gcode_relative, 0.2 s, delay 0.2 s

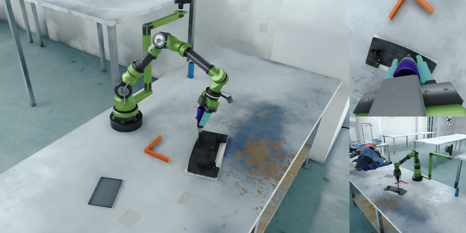R 416 48 171, -20 -24 -95, -79 61 1, 42. Camera 996 -1009 1005, -47 68 -56, 81 58 3

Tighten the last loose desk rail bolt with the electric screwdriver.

G91 G1 X-0.9 Y0.2 Z-0.5 A0.0 B0.0 C0.0 S31.8
